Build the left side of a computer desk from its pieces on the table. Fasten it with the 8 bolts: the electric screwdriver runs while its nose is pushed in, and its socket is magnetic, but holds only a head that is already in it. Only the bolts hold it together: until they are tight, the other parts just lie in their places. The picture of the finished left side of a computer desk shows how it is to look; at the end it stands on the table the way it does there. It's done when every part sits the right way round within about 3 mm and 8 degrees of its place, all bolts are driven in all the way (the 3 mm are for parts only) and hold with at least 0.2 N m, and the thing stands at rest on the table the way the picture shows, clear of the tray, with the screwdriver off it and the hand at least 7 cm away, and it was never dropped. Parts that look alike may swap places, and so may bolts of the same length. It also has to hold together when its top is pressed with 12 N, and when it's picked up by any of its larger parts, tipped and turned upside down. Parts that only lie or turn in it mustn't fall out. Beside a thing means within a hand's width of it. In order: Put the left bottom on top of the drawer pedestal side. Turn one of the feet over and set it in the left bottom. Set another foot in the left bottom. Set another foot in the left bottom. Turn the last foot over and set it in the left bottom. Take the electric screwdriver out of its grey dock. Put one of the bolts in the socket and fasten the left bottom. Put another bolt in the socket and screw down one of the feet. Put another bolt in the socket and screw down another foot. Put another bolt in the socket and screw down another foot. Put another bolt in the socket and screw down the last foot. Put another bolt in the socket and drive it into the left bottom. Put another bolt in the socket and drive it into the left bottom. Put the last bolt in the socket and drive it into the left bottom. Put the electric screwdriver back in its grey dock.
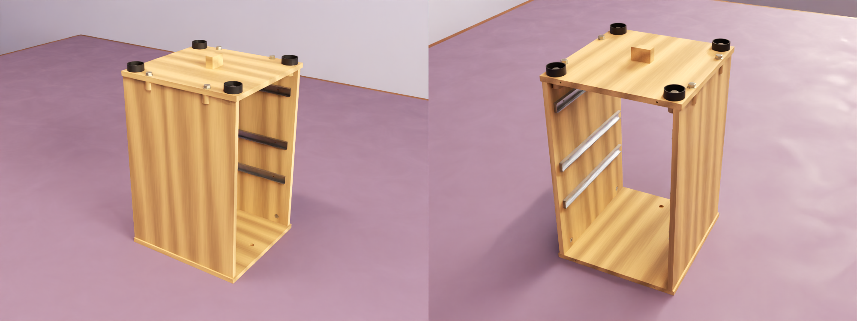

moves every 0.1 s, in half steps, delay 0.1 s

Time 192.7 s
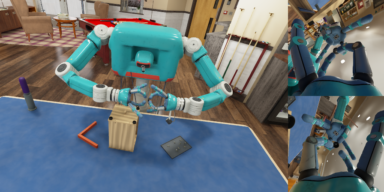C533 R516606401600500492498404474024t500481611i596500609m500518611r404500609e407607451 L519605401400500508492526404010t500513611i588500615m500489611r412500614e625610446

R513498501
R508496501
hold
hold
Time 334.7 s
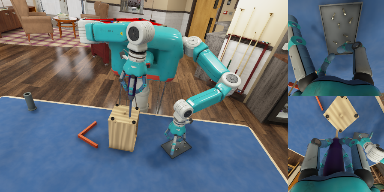C533 R499582382494600502599506489025t500481623i519500623m500519622r481500624e449544429 L558662394500600501597500474011t500512611i596500609m500488611r404500608e619589429

Rt501520489i470496481m505475485r528496483
Rt501520489i470496481m505475485r528496483
Rt501520489i470496481m505475485r528496483
Rt501520489i470496481m505475485r528496483
Rt501520489i470496481m505475485r528496483
Rt501520489i470496481m505475485r528496483
Rt501520489i470496481m505475485r528496483
Rt501520489i470496481m505475485r528496483
Rt501520489i470496481m505475485r528496483
Rt501520489i470496481m505475485r528496483
Rt501520489i470496481m504475485r528496483
Rt501520489i470496481m504475485r528496483
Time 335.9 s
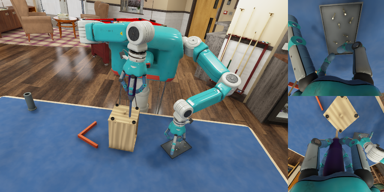C533 R499582382494600502599506489025t500481623i519500623m500519622r481500624e449544429 L558662394500600501597500474011t500512611i596500609m500488611r404500608e619589429

Rt501520489i470496481m504475485r528496483
Rt501520489i470496481m504475485r528496483
Rt501520489i470496481m504475485r528496483
Rt501520489i470496481m504475485r528496483
R501498504t501520489i470496481m504475485r528496483
R501502504t501520489i470496481m504475485r528496483
R500508503t501520489i470496481m504475485r528496483
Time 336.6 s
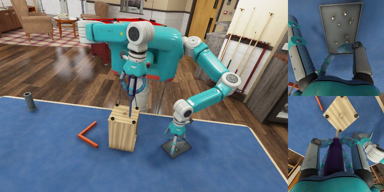C533 R499583383494600502599506489025t500481623i519500623m500519622r481500624e449544429 L558662394500600501597500474011t500512611i596500609m500488611r404500608e619589429

R500512500t501520489i470496481m504475485r528496483
R500512500t501520489i470496481m504475485r528496483
R501510502t501520489i470496481m504475485r528496483
R501508504t501520489i470496481m504475485r528496483
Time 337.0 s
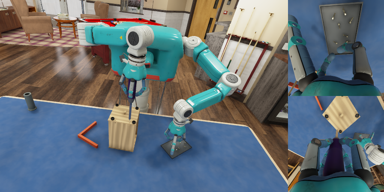C533 R499586382494600502599506489025t500481623i519500623m500519622r481500624e449546428 L558662394500600501597500474011t500512611i596500609m500488611r404500608e619589429

R501506504t501520489i470496481m504475485r528496483
R500504503t501520489i470496481m504475485r528496483
R500504503t501520489i470496481m504475485r528496483
R501502502t501520489i470496481m504475485r528496483
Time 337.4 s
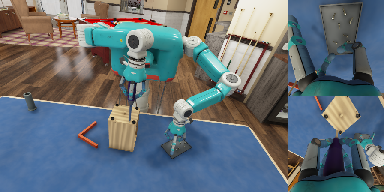C533 R499588382494600502599506489025t500481623i519500623m500519622r481500624e448547428 L558662394500600501597500474011t500512611i596500609m500488611r404500608e619589429

Rt501520489i470496481m504475485r528496483
R500496503t501520489i470496481m504475485r528496483
R500496503t501520489i470496481m504475485r528496483
Rt501520489i470496481m504475485r528496483
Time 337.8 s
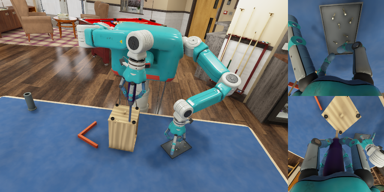C533 R499589382494600502599506489025t500481623i519500623m500519622r481500624e448548428 L558662394500600501597500474011t500512611i596500609m500488611r404500608e619589429

Rt501520489i470496481m504475485r528496483
Rt501520489i470496481m504475485r528496483
Rt501520489i470496481m504475485r528496483
Rt501520489i470496482m504475485r528496483
Rt501520489i470496482m504475485r528496483
Rt501520489i470496481m504475485r528496483
Rt501520489i469496481m504475485r528496483
Rt501520489i470496481m504475485r528496483
Rt501520489i470496481m504475485r528496483
R500496503t501520489i470496481m504475485r528496483
R500500503t501520489i470496481m504475485r528496483
R500504503t501520489i470496481m504475485r528496483
R501504502t501520489i470496481m504475485r528496483
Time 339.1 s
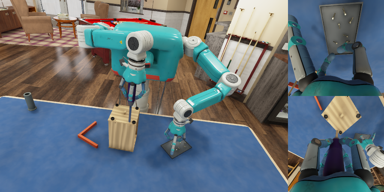C533 R499590382494600502599506489025t500481623i519500623m500519622r481500624e448548428 L558662394500600501597500474011t500512611i596500609m500488611r404500608e619589429

R501504502t501520489i470496481m504475485r528496483
R500506503t501520489i470496482m504475485r528496483
Rt501520489i470496482m504475485r528496483
R498506504t501519489i470496481m504475485r528496483
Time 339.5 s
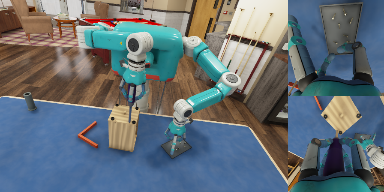C533 R499591382494600501599506489025t500481623i519500623m500519622r481500623e447549428 L558662394500600501597500474011t500512611i596500609m500488611r404500608e619589429

R498504504t501520489i470496481m504475485r528496482
R496504501t501520489i470496481m504475485r528496483
R496502498t501520489i470496481m504475485r528496483
R499504498t501520489i471496482m504475485r528496483
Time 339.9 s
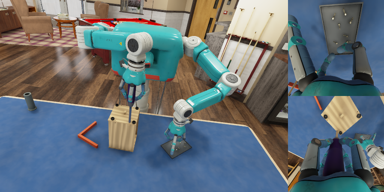C533 R498591382494600501599506489025t500481623i519500623m500519622r481500623e447549428 L558662394500600501597500474011t500512611i596500609m500488611r404500608e619589429

R502504499t501520489i471496482m504475485r528496483
R503504500t501519490i471496482m504475485r528496483
R504504502t501519490i471496482m504475485r528496483
R503504505t501519490i471496482m504475485r528496483
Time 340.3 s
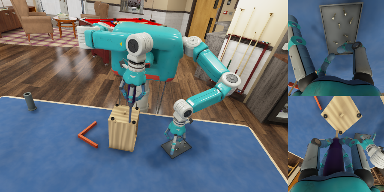C533 R499591382494600502599506489025t500481623i519500623m500519622r481500623e448549428 L558662394500600501597500474011t500512611i596500609m500488611r404500608e619589429

R502504506t501519490i471496482m504475485r528496483
R499504506t501519489i470496481m504475485r528496483
R498504504t501519490i470496481m504475485r528496483
R498506501t501519489i470496481m504475485r528496483
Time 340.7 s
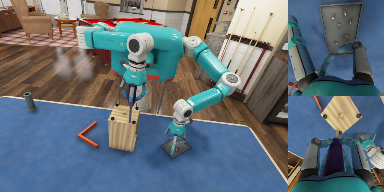C533 R499591383494600501599506489025t500481623i519500623m500519622r481500623e447549428 L558662394500600501597500474011t500512611i596500609m500488611r404500608e619589429

R497510500i470496482m504475485r528496483
R498510501t501519489i471496482m504475485r528496483
R497510500503502500500t501519490i471496482m504475485r528496483
R498512497506502501500t501519490i471496482m504475485r528496483
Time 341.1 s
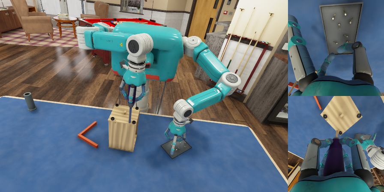C533 R499592382494600502599506489025t500481623i519500623m500519622r481500623e448550428 L558662394500600501597500474011t500512611i596500609m500488611r404500608e619589429

R498514494507500500500t501519490i471496482m504475485r528496483
R498514494509500499500t501519490i471496482m504475485r528496483
R497514492509500499500t501519490i471496482m504475485r528496483
R497514492510500500500t501519490i471496482m504475485r528496483
